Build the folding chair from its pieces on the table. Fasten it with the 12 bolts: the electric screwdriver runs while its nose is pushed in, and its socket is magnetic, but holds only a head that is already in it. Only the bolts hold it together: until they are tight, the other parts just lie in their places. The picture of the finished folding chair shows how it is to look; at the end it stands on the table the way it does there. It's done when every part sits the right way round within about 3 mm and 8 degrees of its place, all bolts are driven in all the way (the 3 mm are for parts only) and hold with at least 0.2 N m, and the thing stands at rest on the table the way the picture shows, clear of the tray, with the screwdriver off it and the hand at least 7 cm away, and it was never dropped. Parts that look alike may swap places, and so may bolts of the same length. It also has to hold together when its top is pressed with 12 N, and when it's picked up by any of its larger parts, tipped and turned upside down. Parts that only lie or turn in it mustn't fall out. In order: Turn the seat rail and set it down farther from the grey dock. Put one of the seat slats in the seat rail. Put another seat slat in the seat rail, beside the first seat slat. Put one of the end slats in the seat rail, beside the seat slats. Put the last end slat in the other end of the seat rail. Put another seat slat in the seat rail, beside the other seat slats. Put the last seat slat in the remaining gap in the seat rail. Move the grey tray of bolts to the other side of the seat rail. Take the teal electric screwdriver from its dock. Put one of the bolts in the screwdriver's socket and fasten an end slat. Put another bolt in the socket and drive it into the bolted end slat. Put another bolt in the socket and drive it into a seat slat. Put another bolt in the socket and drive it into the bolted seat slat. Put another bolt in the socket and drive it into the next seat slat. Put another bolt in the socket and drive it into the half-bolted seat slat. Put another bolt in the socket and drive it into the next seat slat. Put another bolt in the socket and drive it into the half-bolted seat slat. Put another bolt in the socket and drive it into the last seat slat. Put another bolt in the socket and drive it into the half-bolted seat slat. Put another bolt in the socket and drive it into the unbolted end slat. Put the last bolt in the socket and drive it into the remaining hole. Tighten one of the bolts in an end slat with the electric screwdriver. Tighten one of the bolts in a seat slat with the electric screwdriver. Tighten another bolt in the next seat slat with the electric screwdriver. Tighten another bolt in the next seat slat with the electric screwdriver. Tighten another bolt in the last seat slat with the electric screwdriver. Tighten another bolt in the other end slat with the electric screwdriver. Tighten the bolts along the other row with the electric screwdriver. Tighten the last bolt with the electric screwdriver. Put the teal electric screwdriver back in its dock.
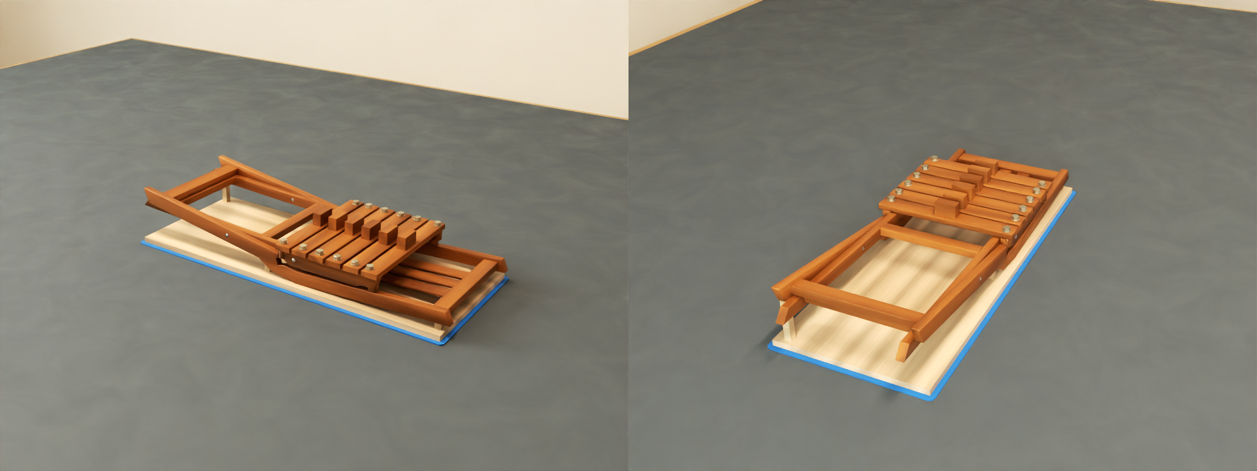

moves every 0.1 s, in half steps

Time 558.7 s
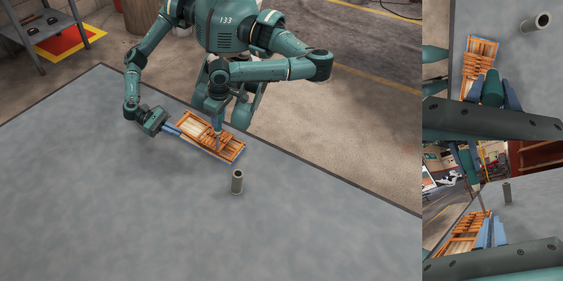C550 R471709436590518459458500409007e416692533 L507688431501600500444501417034e581632437

L500502500
hold
hold
hold
L500500500
hold
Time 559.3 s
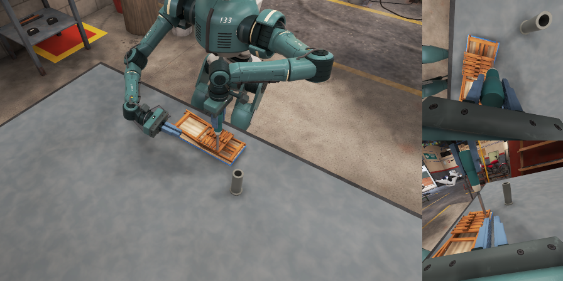C550 R471709436590518459458500409007e416692533 L507689430501600500444501417034e581633437

hold
L500500500
hold
hold
hold
hold
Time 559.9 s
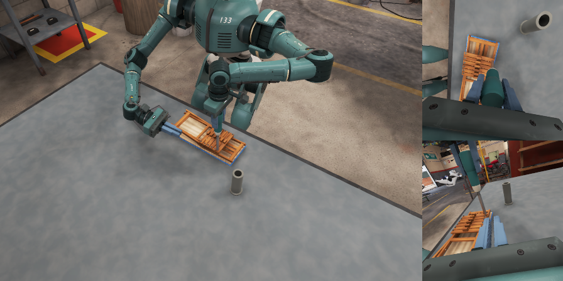C550 R471709436590518459458500409007e416692533 L507689430501600500444501417034e581633437

hold
hold
hold
hold
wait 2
R503502505502500502493 L500504500
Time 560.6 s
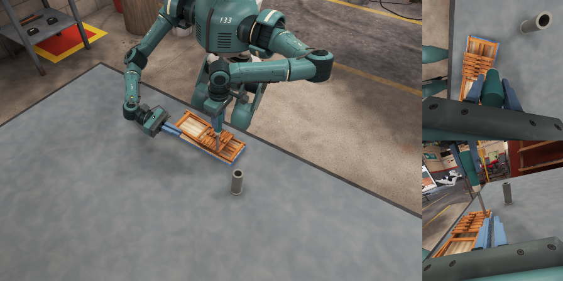C550 R471709436590518459458500409007e416692533 L507689430501600500444501417034e581633437

R510504512503500507500 L500508500
R520506526507500517500 L500512500
R532510540512500526500
R544514552516500535500
R554520562521498542500e456422498 L500508500
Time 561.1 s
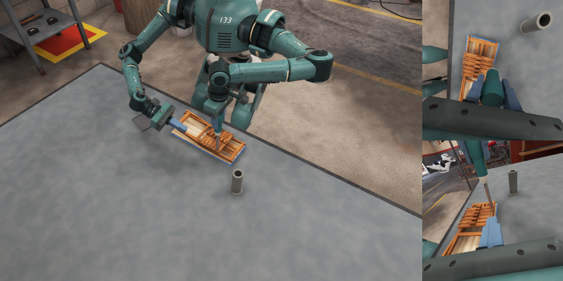C550 R478711444585537461458500409000e409686537 L507689430501600500444501417034e581633437

R556526562521498544500
R551536556518500540500
R545544542515500531500
R536546525510500522500 L500508500
R529542509506500513500
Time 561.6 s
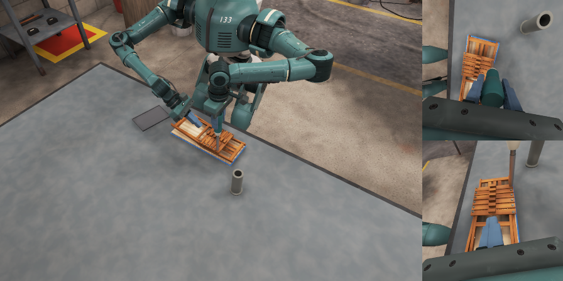C550 R491721457568566469459500409000e406670530 L507690431501600500444501417034e581633437

R520534499503500505500
R513526494 L500510500
R507520495
R503512496
R500508498
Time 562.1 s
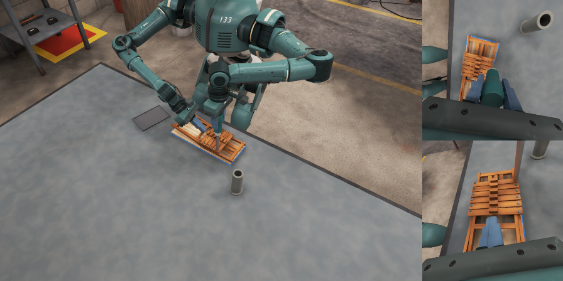C550 R494726456567568470459500409000e409672527 L507690431501600500444501417034e581633437

R500508500
hold
L500510500
hold
L500506498
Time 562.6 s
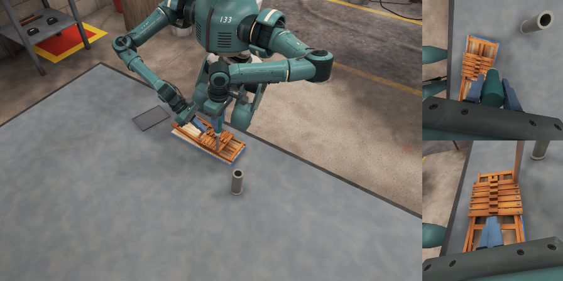C550 R494726456567568469459500409000e409673527 L507690431501600500444500417034e581633437

L500502498
L500500498
L500500500
hold
R498508502502500502500
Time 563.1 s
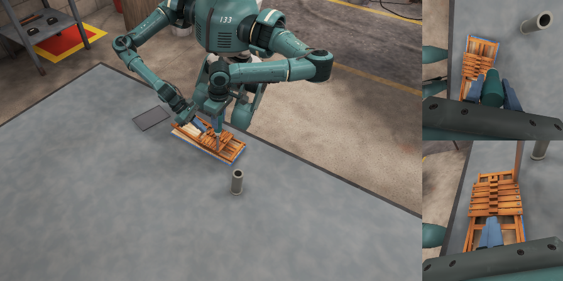C550 R494726456567568469459500409000e409673527 L507689431501600500444501417034e581633437

hold
hold
hold
hold
hold
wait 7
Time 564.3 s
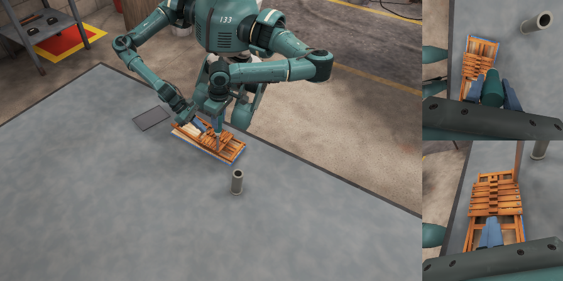C550 R494726456567568469459499409000e409672527 L507689431501600500444500417034e581633437

hold
L500508498
L500512498
hold
L500510500
hold
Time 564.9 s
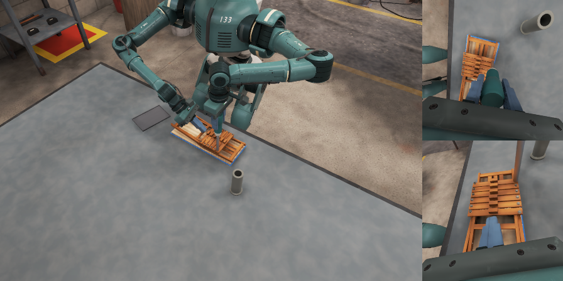C550 R494726456567568469459499409000e409672527 L507690431501600500444501417034e581633437

hold
L500508498
hold
hold
hold
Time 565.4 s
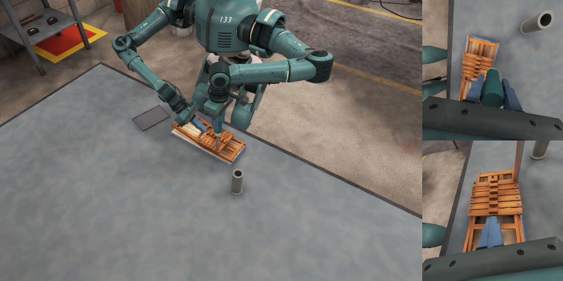C550 R494726456567568469459499409000e409672527 L507690430501600500444501417034e581633437

hold
L500504500
L500500500
L500498500
hold
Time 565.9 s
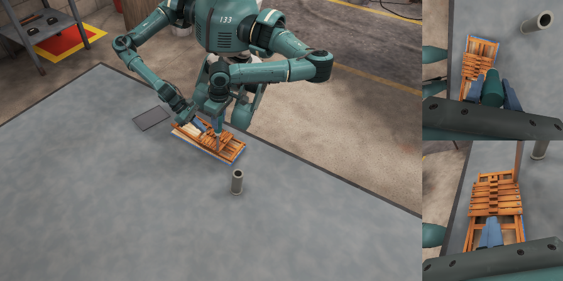C550 R494726456567568469459499409000e409672527 L507690431501600500444500417034e581633437

hold
hold
hold
hold
hold
hold
